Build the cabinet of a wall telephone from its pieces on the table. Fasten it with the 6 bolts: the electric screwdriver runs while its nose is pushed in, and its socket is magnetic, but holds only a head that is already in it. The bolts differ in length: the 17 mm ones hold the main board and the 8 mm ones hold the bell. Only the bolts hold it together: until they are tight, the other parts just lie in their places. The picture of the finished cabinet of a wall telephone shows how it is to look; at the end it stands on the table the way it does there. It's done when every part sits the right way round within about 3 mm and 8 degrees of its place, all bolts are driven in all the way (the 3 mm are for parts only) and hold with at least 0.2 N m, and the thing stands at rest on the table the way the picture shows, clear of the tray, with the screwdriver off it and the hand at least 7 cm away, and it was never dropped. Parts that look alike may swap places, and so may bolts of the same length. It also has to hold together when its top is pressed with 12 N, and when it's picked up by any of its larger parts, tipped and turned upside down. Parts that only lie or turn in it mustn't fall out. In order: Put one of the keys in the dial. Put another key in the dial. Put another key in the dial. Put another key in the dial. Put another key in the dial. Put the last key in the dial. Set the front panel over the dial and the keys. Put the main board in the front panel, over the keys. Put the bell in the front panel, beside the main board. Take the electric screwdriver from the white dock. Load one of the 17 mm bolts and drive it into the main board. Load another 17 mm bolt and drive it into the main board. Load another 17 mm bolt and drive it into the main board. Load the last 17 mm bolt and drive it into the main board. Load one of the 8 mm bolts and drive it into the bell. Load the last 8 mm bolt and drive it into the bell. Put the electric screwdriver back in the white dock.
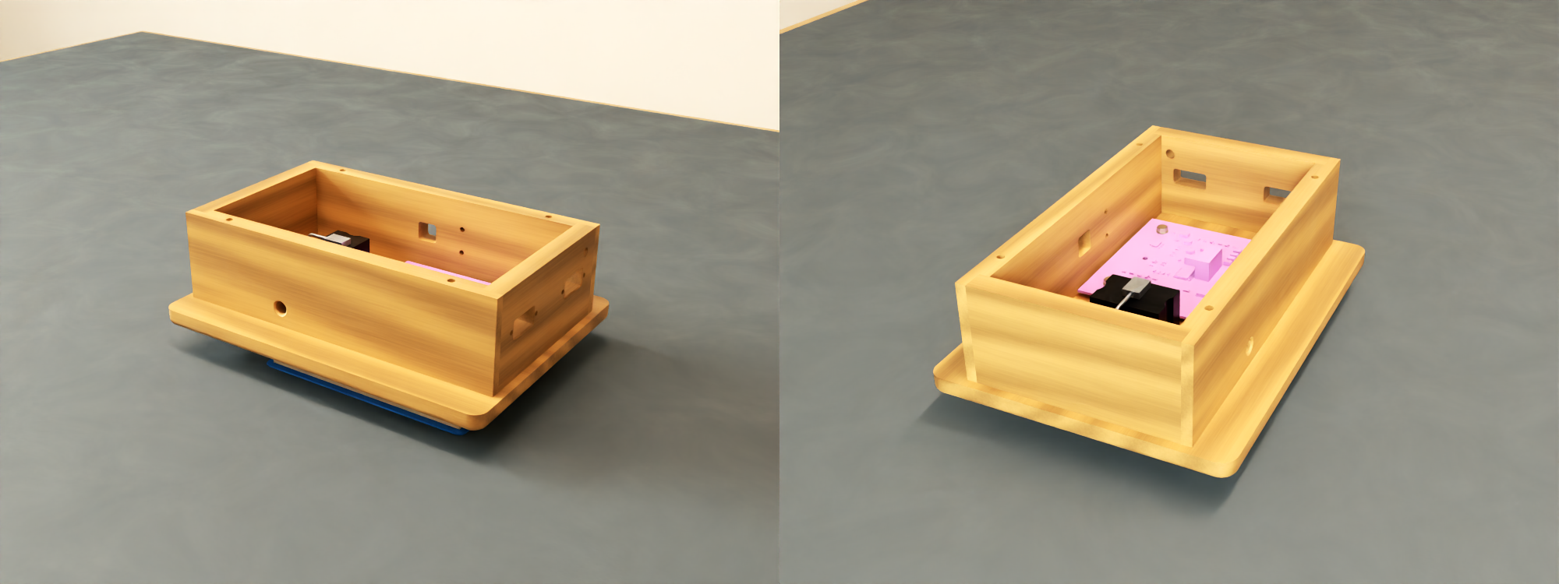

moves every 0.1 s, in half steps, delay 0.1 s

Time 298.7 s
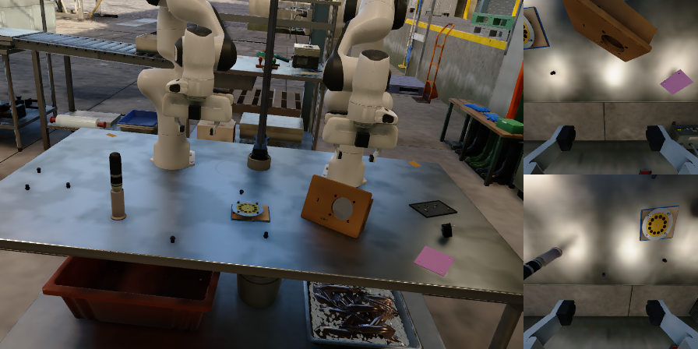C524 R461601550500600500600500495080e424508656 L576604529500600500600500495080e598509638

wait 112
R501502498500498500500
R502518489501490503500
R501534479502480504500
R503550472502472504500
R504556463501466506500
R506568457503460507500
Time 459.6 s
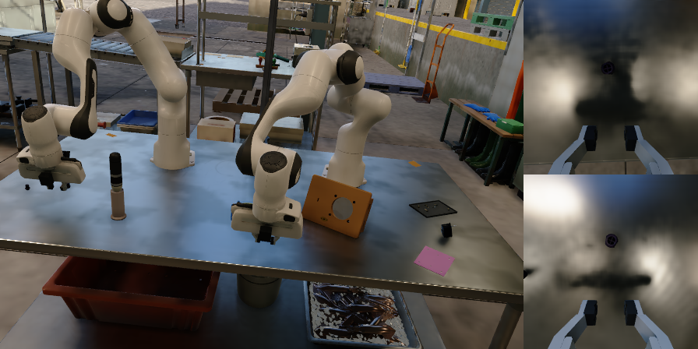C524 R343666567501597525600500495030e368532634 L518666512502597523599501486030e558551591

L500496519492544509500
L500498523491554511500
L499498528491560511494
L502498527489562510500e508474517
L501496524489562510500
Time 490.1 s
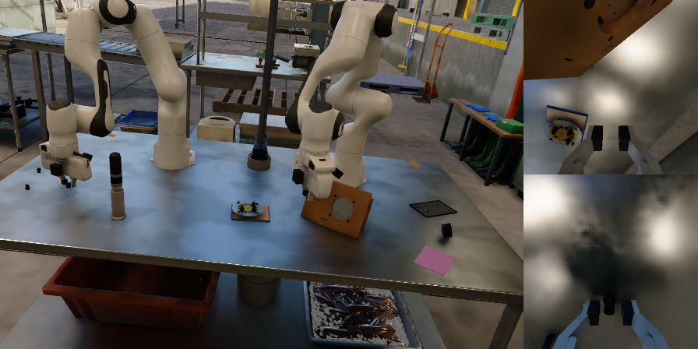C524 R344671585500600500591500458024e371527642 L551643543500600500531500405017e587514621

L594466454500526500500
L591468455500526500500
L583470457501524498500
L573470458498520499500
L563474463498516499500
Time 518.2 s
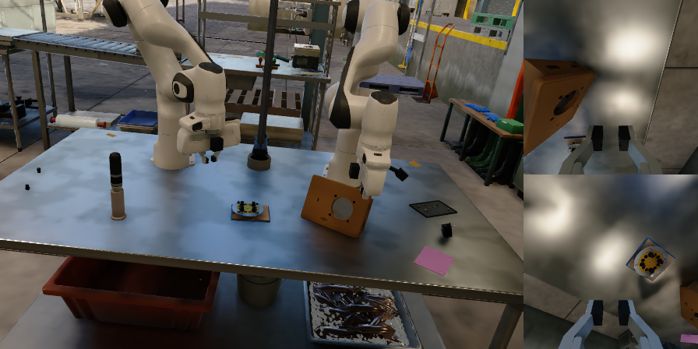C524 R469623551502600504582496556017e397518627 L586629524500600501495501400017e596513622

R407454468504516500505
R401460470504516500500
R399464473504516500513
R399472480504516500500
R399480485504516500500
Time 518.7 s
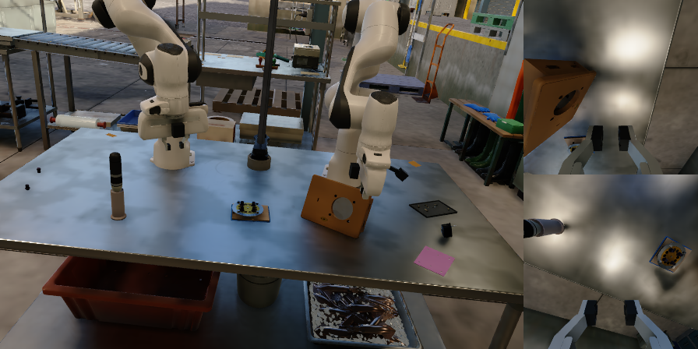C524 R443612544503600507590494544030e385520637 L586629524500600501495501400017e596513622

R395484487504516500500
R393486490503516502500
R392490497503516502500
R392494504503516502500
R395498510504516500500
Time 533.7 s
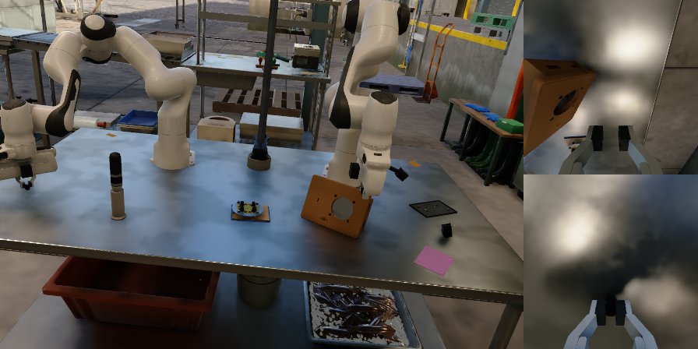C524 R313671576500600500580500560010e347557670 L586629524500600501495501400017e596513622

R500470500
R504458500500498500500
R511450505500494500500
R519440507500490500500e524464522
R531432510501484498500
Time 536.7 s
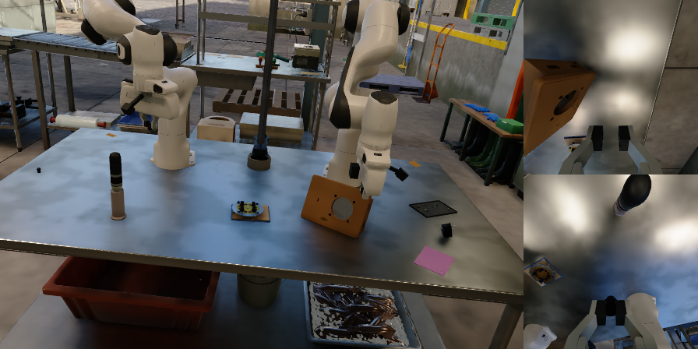C524 R424605565499600501408499538010e360536665 L586629524501600501495501400017e596513622

R604518496501452498500
R600522501499452497500e524484423
R598530504498450499500
R596536505498448499500
R590544506501448498500
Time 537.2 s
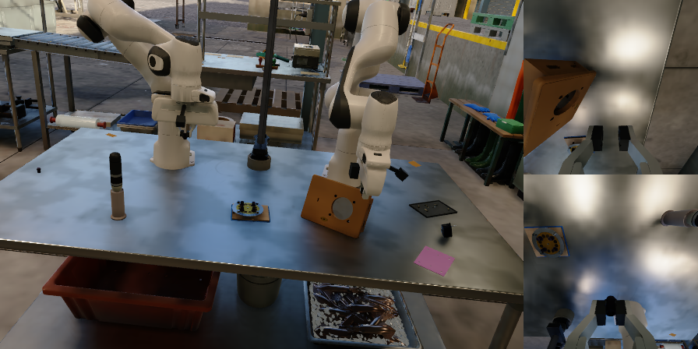C524 R452610565499600501400499493010e366531643 L586629524501600501495501400017e596513622

R585552508501450498500e548490426
R580560507498450499500
R577566505498450499500
R573572500499450497500
R569574495499452497500
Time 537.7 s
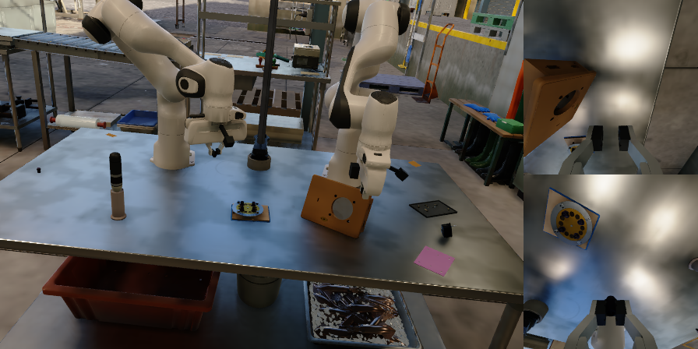C524 R475625567498600501415499447010e380529622 L586629524501600501495501400017e596513622

R564578488498456499500
R562580479497460498500
R558580475498464496500
R555578473499468497500
R548570476498472499500e539560440
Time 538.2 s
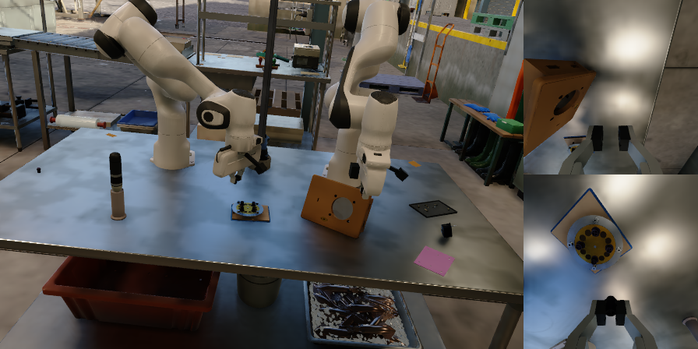C524 R493646563499600501444500417010e397538600 L586629524500600501495501400017e596513622

R539560479498478499500
R526548485498486499500
R515536488498490499500
R505522491
R500510496
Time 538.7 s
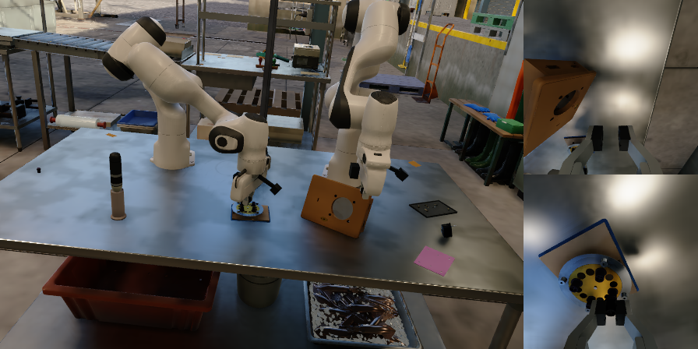C524 R503661558498600501461500408010e406550588 L586629524501600501495501400017e596513622

hold
hold
hold
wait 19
R498504499
R497508498499498497500
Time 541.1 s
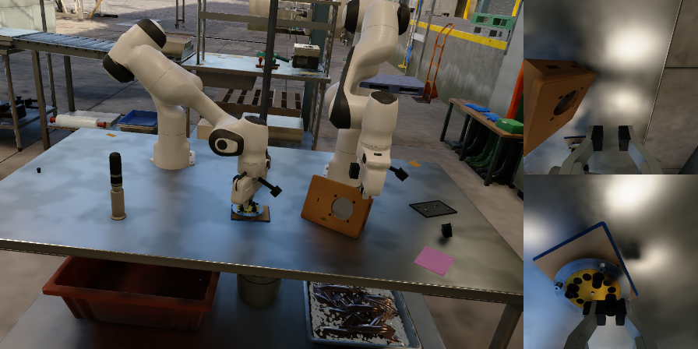C524 R503662558499600500461500408010e406551588 L586629524500600501495501400017e596513622

R497510498
R498512499
R500512500
R500512500
R500508500
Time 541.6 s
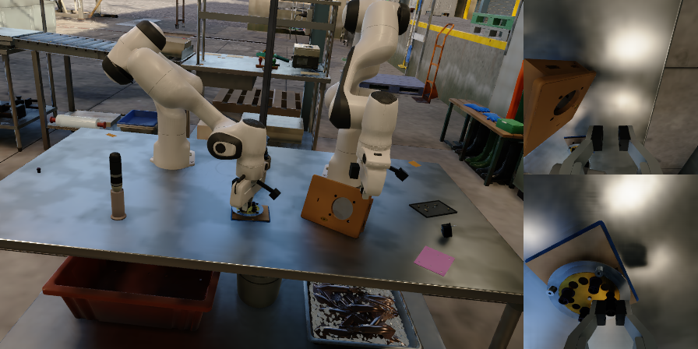C524 R502665557500600500462500407010e406553587 L586629524500600501495501400017e596513622

R500506500
hold
R498502499
R498504499
hold
R498506499
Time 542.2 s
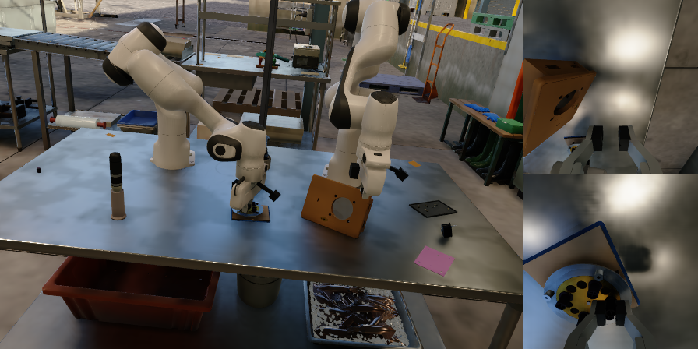C524 R502666557500600500462500407010e406553587 L586629524500600501495501400017e596513622

hold
R497504498
R498504496
hold
R499504497
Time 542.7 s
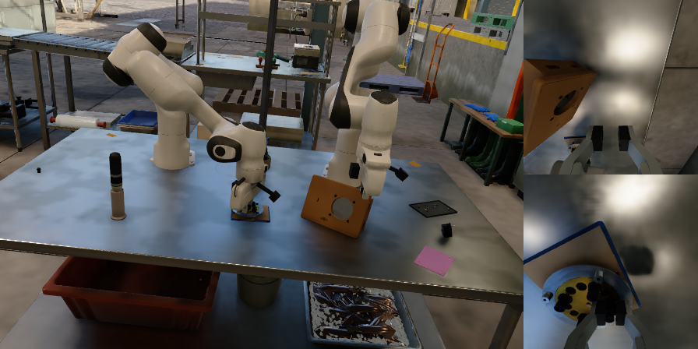C524 R502667558500600500462500407010e406554586 L586629524500600501495501400017e596513622

hold
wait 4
R497502498499502502514
R497502498499502502506
R497502498500500500500
hold
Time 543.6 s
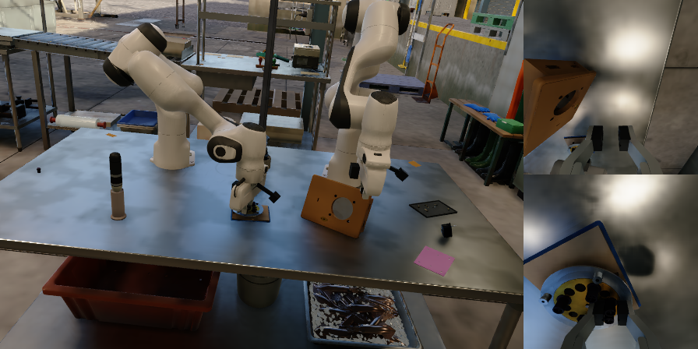C524 R502668557499600500461500408022e407554586 L586629524500600501495501400017e596513622

R502500501
hold
hold
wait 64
R500496500
R500486500
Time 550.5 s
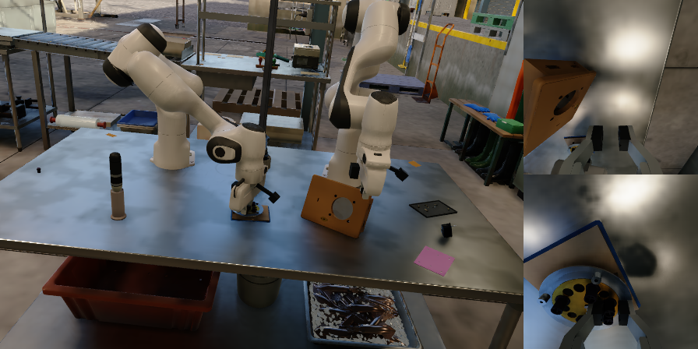C524 R502668557500600500462500408016e406554586 L586629524500600501495501400017e596513622

R496474500500502500500
R487462502500508500500
R479450504500514500500
R469436504500520500500e465456537
R456428506502528501500
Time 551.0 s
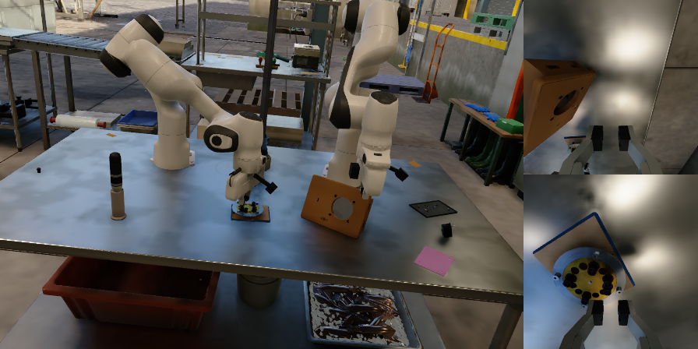C524 R499658558500600500455500411016e403548590 L586629524500600501495501400017e596513622

R444420503504538500500
R437418499504544500500
R431418490505548503500
R431422483505550503500e455462569
R429426475506554501500
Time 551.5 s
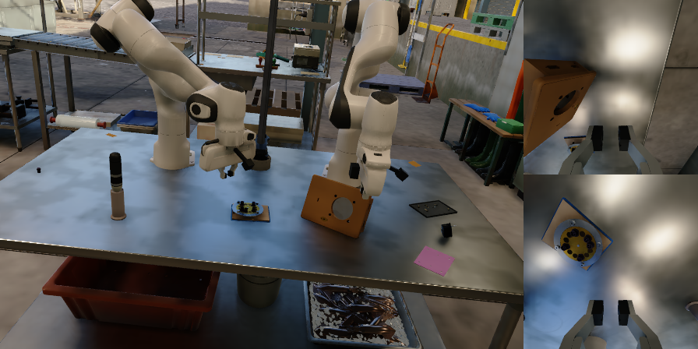C524 R483636557500600501425501434016e391533607 L586629524500600501495501400017e596513622

R426432471506558501500
R425436465505558503500
R420442462504558505500
R414448464505558503500
R409454468505558503506
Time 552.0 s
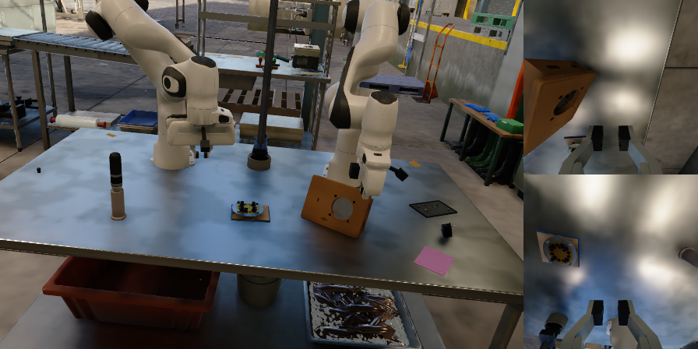C524 R462619549500600505402501483016e382526624 L586629524500600501495501400017e596513622

R404462469504558505500
R403470475506556506510
R399480480504554505500
R395486484504552505500
R393488490504550505500e496490540
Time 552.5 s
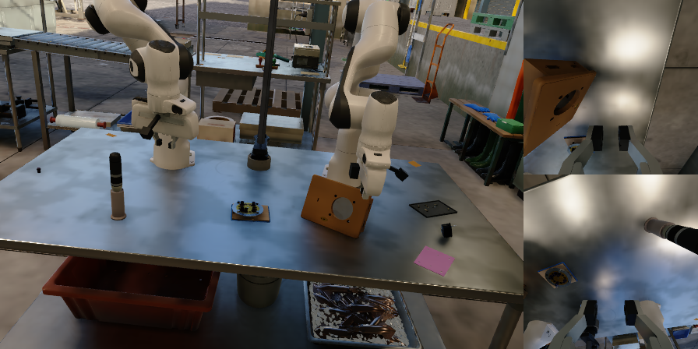C524 R436610542500600509406497535031e378524636 L586629524500600501495501400017e596513622

R395488494504550505500
R397492500503550507500
R395496506503548507500
R397500511503546507500
R396502516503548507500e506492532
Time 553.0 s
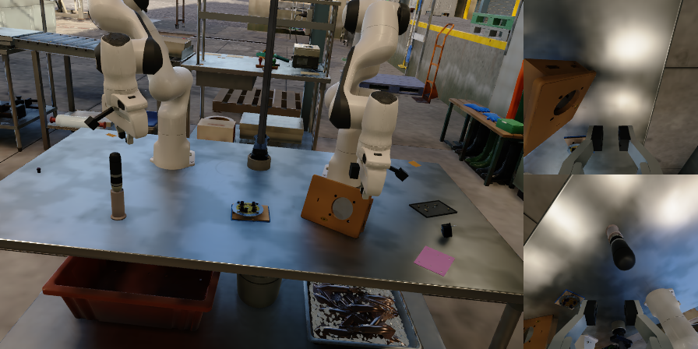C524 R407608542501599512433492574031e377522646 L586629524500600501495501400017e596513622

R396504520503548507500
R397502526503548507500
R396504532503548507500
R398504536505548508500e513490529
R401506542505548508500
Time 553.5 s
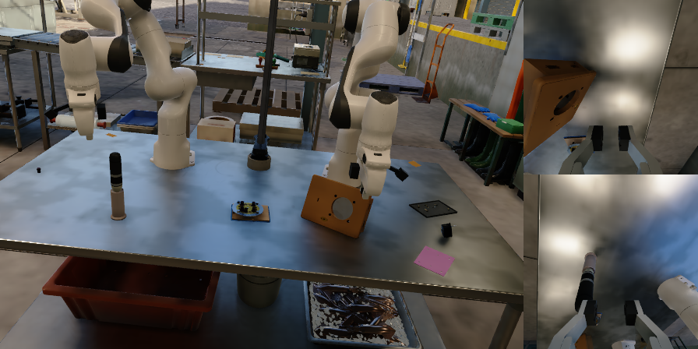C524 R379609549501599514474487596031e377521655 L586629524500600501495501400017e596513622

R404510544504550509500
R404520549504552509500
R407526551504552509500e516490512
R413532554504554509500
R420536557503554511500
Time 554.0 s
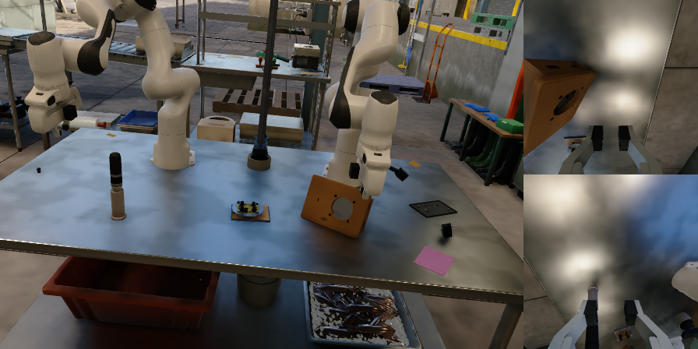C524 R353614562501598518524483596031e381519661 L586629524500600501495501400017e596513622

R427542561504556512500
R433548562504556512500
R439554561503556511500
R443560559503556511500
R443568554504554512500
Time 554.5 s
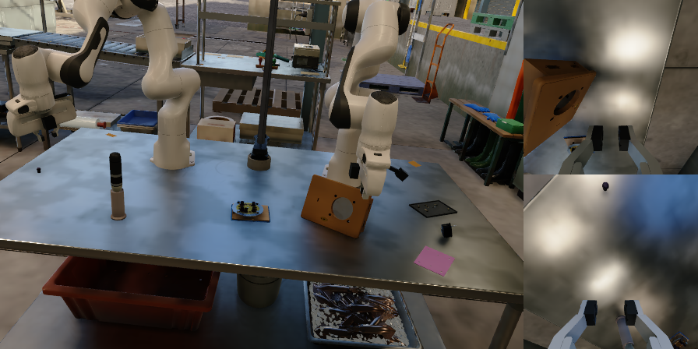C524 R334627579502598520571485568031e384517660 L586629524500600501495501400017e596513622

R442572549504552512500
R443576540504550512500
R443578528503546514500e434544500
R441582520503544511500
R440582517503540511500
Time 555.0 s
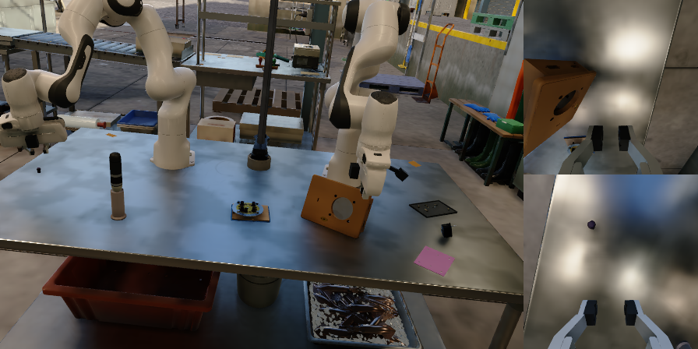C524 R318647590502597523596492526031e372524658 L586629524501600501495501400017e596513622

R445574513503534511500
R453564508502528508500
R463552503501522506500
R474540500501516506500
R487520499500508504500
